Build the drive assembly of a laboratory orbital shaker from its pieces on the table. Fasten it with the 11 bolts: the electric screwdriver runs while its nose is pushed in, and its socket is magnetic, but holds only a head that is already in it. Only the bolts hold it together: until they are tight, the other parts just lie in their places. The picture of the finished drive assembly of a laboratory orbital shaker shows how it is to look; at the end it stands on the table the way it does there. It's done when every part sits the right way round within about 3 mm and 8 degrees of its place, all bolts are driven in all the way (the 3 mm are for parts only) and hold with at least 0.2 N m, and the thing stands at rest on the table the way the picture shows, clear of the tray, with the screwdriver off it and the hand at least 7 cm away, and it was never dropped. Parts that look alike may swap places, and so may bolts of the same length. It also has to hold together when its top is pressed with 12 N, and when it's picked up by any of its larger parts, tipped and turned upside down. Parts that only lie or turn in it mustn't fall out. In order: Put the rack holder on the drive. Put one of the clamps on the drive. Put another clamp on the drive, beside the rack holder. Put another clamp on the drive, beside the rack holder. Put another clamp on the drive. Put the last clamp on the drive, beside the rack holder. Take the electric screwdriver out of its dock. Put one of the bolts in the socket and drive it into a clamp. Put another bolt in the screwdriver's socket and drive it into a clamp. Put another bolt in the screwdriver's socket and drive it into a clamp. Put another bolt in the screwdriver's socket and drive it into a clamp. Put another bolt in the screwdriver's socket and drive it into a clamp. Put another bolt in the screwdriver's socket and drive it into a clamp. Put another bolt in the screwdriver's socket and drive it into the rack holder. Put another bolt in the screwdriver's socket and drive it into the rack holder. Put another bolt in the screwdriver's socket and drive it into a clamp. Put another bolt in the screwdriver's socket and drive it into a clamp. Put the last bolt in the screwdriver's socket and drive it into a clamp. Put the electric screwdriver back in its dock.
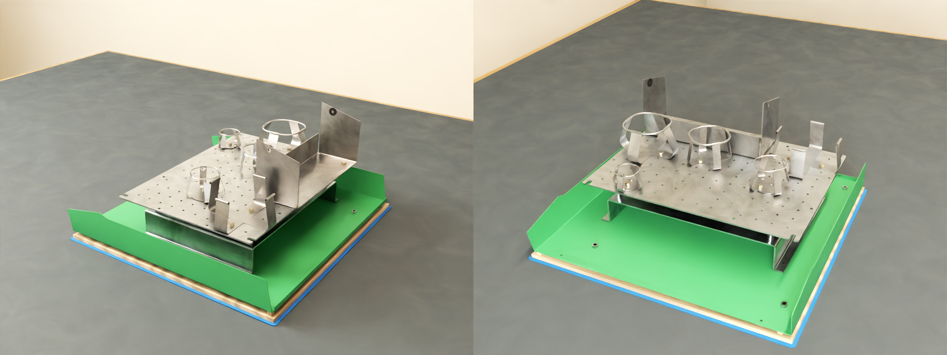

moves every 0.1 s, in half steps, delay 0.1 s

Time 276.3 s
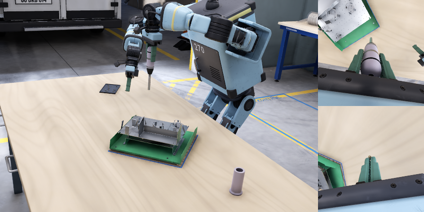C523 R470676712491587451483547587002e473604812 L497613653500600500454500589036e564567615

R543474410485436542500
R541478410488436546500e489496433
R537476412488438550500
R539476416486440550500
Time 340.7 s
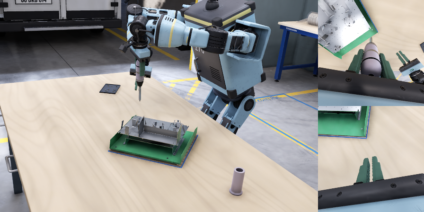C523 R480667697490579440401489502008e469584797 L487623627504598520455484588036e561578615

R455522599525488505500e508502574 L495498404480498503500
R457520599525486505500e510510573 L494510408482498502500
R459526602527486505500e511516569 L493532416484498500500
R462516594525486507500e514512563 L494534436488500502500
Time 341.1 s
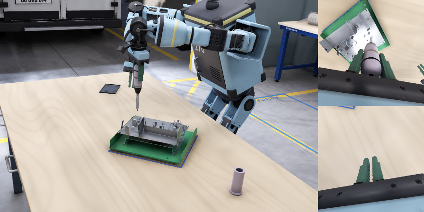C523 R471672719493589455401487490008e472586813 L486625607502600507454495589036e559578616

R464518592525486505500 L496540458490500501500
R462524598527486503500e517512550 L499548478
R459524598525484503500 L501544492
R459524600525484503500 L502534498
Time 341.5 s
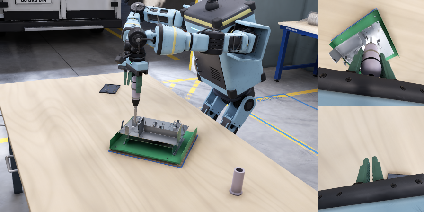C523 R463676739494596471403487477008e475588824 L485633598501600501454500589036e559582615

R461520598525484503500 L502522502
R458516596524486501500e517514536 L500506502
R459518598526486501500
R460520596524486499500 L500498500
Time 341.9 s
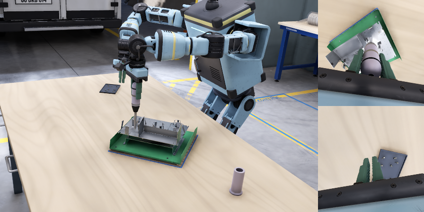C523 R454680761496599488407491464008e479590832 L485638598502600501454500589036e559584615

R461516588522486499500
R469516573518488500500
R477516554514492500500
R486522534508496501500e503518504
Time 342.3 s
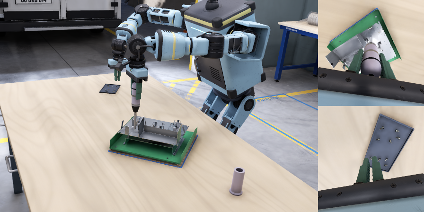C523 R446684778497600502411498455008e481591835 L485638598502600501454500589036e559584615

R492528517504498499500
R497528506
R498518500
R502510502
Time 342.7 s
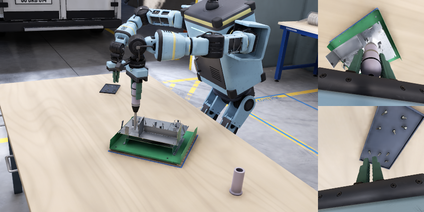C523 R445689781497600505412500453008e481594835 L485638598502600501454500589036e559584615

R502502500500500502500
R500500500
hold
hold
